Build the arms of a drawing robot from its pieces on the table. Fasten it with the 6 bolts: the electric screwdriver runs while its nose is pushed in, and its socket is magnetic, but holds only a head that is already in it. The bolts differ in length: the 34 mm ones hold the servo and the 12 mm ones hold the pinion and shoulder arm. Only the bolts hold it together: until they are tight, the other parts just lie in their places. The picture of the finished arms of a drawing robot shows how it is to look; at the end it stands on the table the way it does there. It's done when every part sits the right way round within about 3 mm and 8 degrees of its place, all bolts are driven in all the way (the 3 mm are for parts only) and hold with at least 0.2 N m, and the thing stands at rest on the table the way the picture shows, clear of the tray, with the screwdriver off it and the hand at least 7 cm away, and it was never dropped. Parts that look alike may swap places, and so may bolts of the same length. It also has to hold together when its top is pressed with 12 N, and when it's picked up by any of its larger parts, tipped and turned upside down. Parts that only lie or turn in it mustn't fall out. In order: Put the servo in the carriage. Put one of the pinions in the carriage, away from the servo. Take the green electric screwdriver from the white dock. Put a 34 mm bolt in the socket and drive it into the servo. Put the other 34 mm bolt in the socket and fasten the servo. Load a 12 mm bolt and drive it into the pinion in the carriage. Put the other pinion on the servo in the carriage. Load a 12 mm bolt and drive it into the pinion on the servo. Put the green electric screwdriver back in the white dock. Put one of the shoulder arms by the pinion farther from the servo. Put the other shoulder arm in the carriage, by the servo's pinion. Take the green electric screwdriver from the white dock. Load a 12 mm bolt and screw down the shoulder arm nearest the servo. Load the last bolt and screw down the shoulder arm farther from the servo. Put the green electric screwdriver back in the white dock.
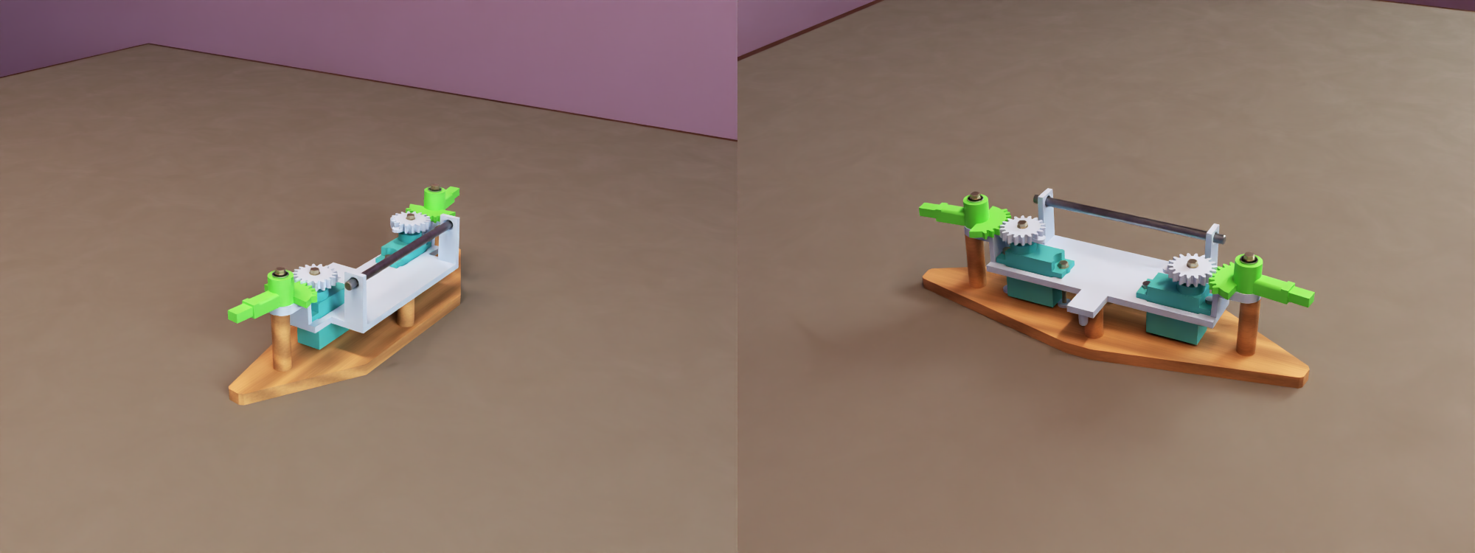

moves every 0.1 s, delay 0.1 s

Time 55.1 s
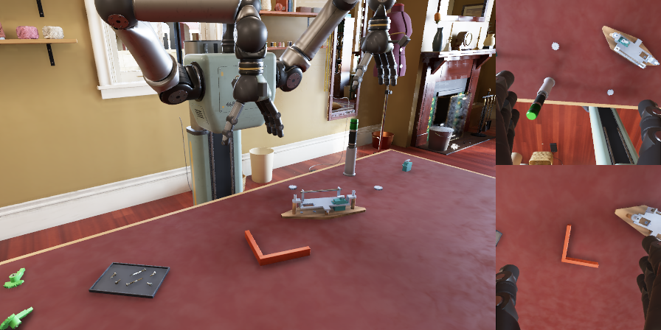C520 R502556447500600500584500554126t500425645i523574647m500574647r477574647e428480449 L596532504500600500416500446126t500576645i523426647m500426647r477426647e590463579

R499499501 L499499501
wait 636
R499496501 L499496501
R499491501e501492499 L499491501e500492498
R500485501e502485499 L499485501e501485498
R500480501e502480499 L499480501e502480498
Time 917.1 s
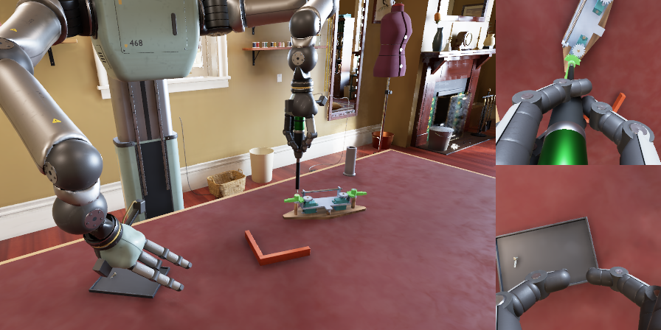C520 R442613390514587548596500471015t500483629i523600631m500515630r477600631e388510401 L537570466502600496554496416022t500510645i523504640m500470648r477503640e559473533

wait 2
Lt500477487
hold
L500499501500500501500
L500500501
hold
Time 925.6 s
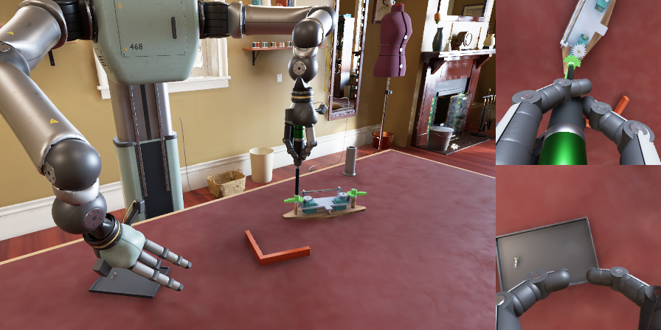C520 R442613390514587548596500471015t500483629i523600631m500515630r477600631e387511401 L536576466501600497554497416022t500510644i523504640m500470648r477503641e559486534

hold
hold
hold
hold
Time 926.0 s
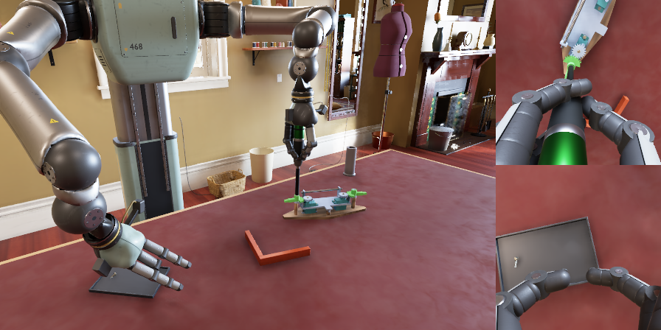C520 R442613390514587548596500471015t500483629i523600631m500515630r477600631e387511401 L537576466501600497554497416022t500510644i523504640m500470648r477503641e559486534

L499506503m500537486r500501499
hold
hold
Lt500476486m500539485
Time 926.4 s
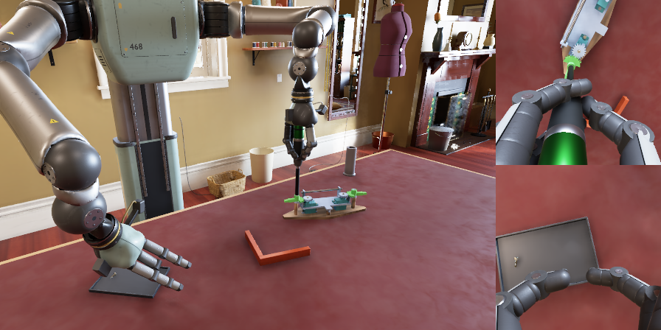C520 R442613390514587548596500471015t500483629i523600631m500515630r477600631e387511401 L536576466501600497554497416022t500510644i523504640m500470648r477503640e559486534

Lr500499500
hold
hold
Lt500477487m500537486r500501500
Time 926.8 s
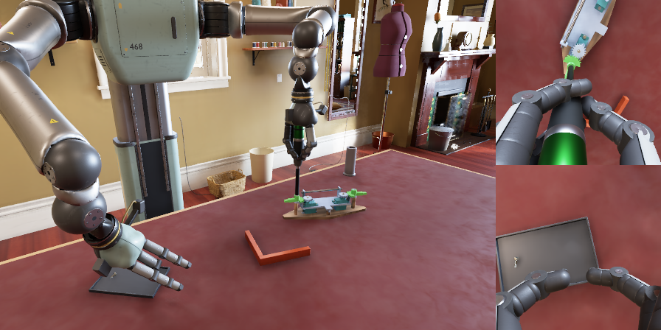C520 R442613390514587548596500471015t500483629i523600631m500515630r477600631e387511401 L536576466501600496554497416022t500510644i523504640m500470648r477503640e560486534

hold
hold
Lt500476486m500539485r500499500
hold
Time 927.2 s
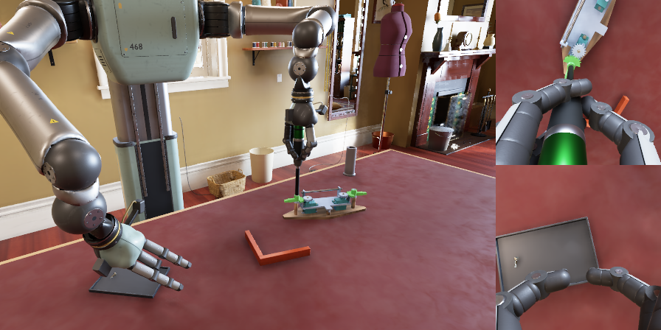C520 R442613390514587548596500471015t500483629i523600631m500515630r477600631e387511401 L536576466501600496554497416022t500510644i523504640m500470648r477503640e560486534

hold
Lt500477487m500537486r500501500
hold
hold
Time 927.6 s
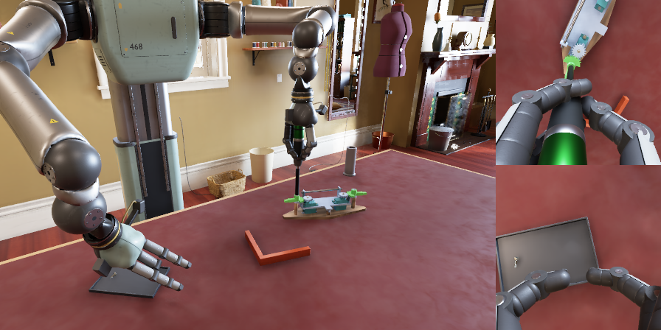C520 R442613390514587548596500471015t500483629i523600631m500515630r477600631e387511401 L536576466501600496554497416022t500510644i523504640m500470648r477503641e560486534

Lt500476486m500539485
hold
Lr500499500
hold
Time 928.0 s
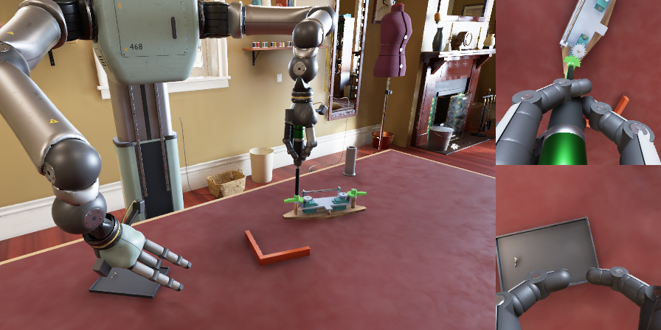C520 R442613390514587548596500471015t500483629i523600631m500515630r477600631e387511401 L536576466501600496554497416022t500510644i523504640m500470648r477503641e560486534

hold
Lt500477487m500537486r500501499
Le498528501
hold
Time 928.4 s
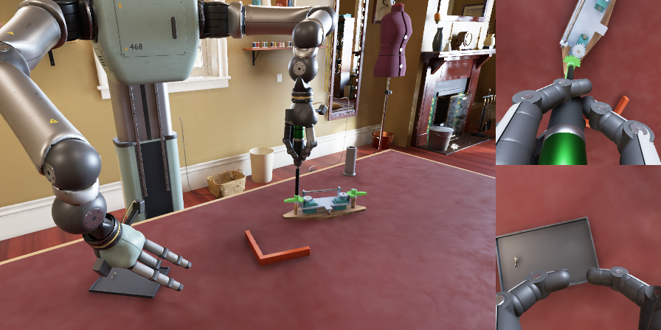C520 R441613390514587548596500471015t500483629i523600631m500515630r477600631e386511401 L536576466501600496554497416022t500510644i523504640m500470648r477503640e559490535

L500506503r500501500
Lt500473482m500532491
hold
Lt500473483m500533491
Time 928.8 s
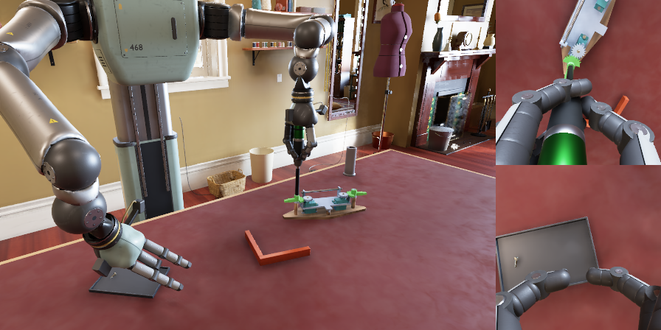C520 R442613390514587548596500471015t500483629i523600631m500515630r477600631e386511401 L537576466501600496554496416022t500509643i523504640m500469648r477503640e559493535

L499502503
L499497504t500474484e500494498
L501497505500500502500
L504499506498500504500e502493513
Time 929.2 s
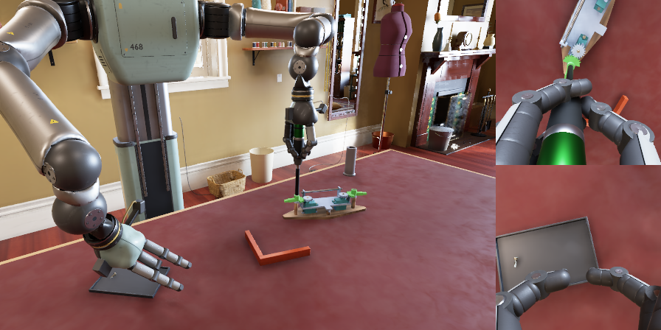C520 R442613390514586548596500471015t500483629i523600631m500515630r477600631e387511401 L537575466500600496554497416022t500509644i523504640m500469648r477503640e559491536

L509501510495500508500m500534490e502493526
L513501513493500512500
L517504515491500515500
L519505515490500516500
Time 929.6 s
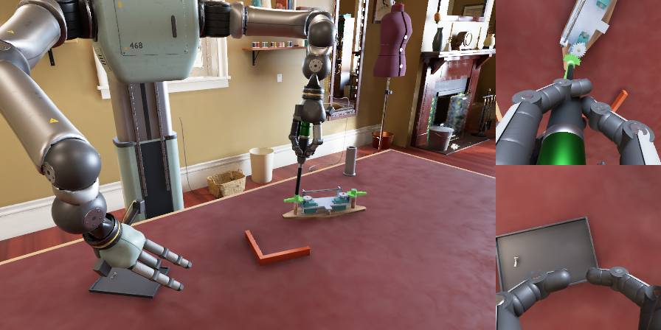C520 R442613390514586548596500471015t500483629i523600631m500515630r477600631e387511401 L542576470484598486555497416022t500509644i523504640m500469648r477503640e560489551

L517506514491500514500
L513505511493501511500
L509502508495501507500
L505498505498500504500
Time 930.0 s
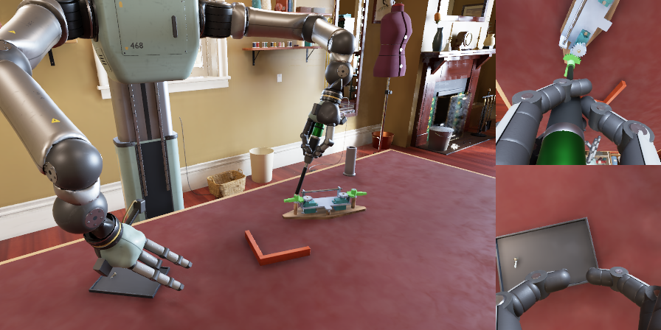C520 R442613390514587548596500471015t500483629i523600631m500515630r477600631e387511401 L548578474468591475555497416022t500509644i523504640m500469648r477503640e559490562

L503491504
L504484503
L505479504
L505478505
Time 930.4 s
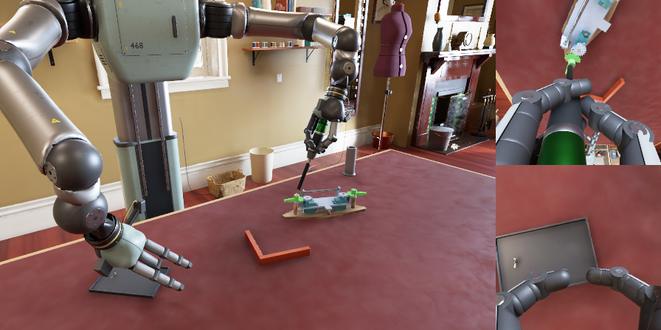C520 R442613390514587548596500471015t500483629i523600631m500515630r477600631e387511401 L551572475467591475555497417022t500509644i523504640m500469648r477503640e558488564

L503485505
hold
Lr500501499
hold
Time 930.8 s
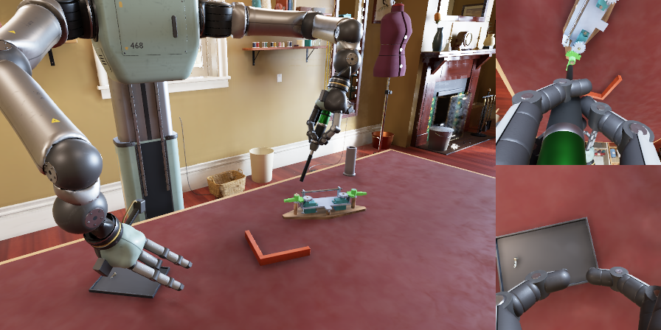C520 R442613390514587548596500471015t500483629i523600631m500515630r477600631e387511401 L552569476467591475555497417022t500509644i523504640m500469648r477503640e558487565

hold
Lm500535490
hold
hold
hold
hold
hold
Lt500475484m500535489
hold
hold
hold
hold
Lr500500501
hold
hold
Lr500501499
hold
hold
hold
Lt500475485
hold
hold
hold
hold
hold
hold
hold
hold
hold
hold
hold
hold
hold
hold
Lr500500501
hold
hold
Lr500501499
hold
hold
hold
hold
hold
hold
hold
hold
hold
hold
hold
hold
Lt500476486
hold
hold
hold
hold
hold
hold
hold
hold
hold
Lm500535488
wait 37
Lt500476487m500536488
hold
hold
Lt500476486
hold
hold
hold
hold
hold
Lr500499500
hold
hold
hold
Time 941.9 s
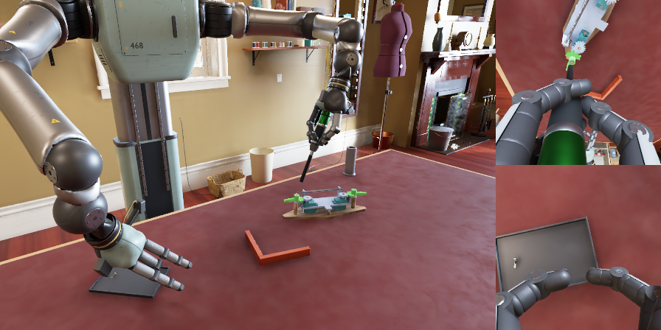C520 R442613390514587548596500471015t500483629i523600631m500515630r477600631e387511401 L552569476467591475555497416022t500509644i523504640m500469648r477503640e558487565

hold
Lr500501500
hold
hold
hold
hold
hold
hold
hold
hold
Lm500536487
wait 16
Lr500499500
hold
hold
hold
hold
R498499501 Lr500501500
R496499503499503501500
R492500505497506503500
R487500507494510506500
R483499508491515508500
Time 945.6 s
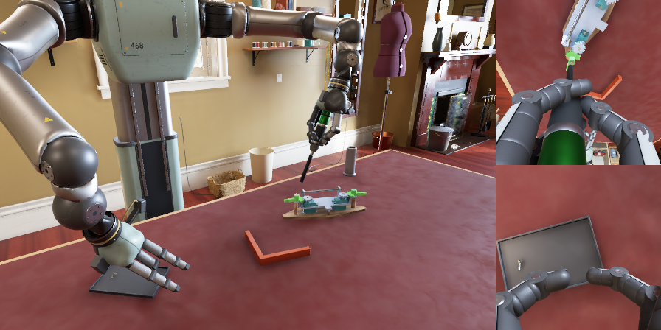C520 R439613391513590543593504462015t500483629i523600631m500515630r477600631e378511400 L552569476467591475555497416022t500509644i523504640m500469648r477503640e558487565

R479500510489520509500
R476501512487523509500
R476501513487524508500 Lt500477487
R476502513487524507500
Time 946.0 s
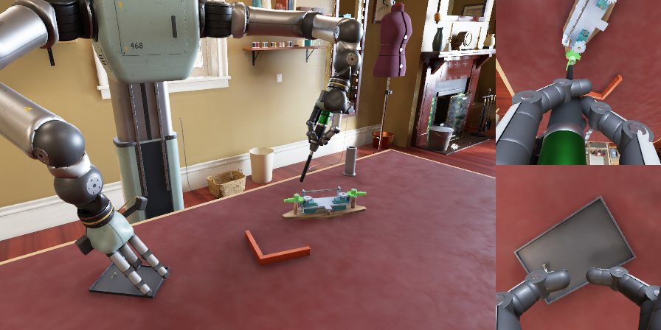C520 R430614396511597521575506434015t500483629i523600631m500515630r477600631e359511402 L552569476467591475555497416022t500509644i523504640m500469648r477503640e558487565

R479504511488522506500
R482506510490519504500
R487508507493514502500
R491510504495509501500
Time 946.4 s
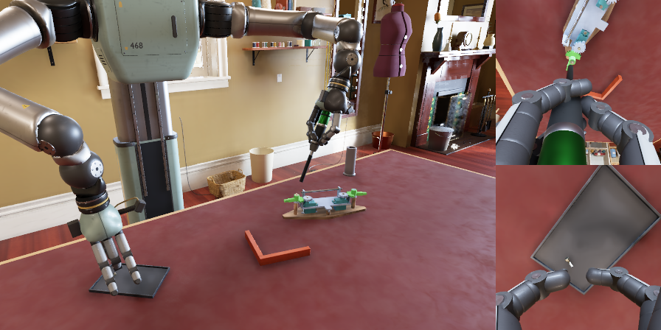C520 R422617400508600503552499414015t500483629i523600631m500515630r477600631e350513405 L552569476467591475555497416022t500509644i523504640m500469648r477503640e558487564

R495510502
R498507501
hold
hold
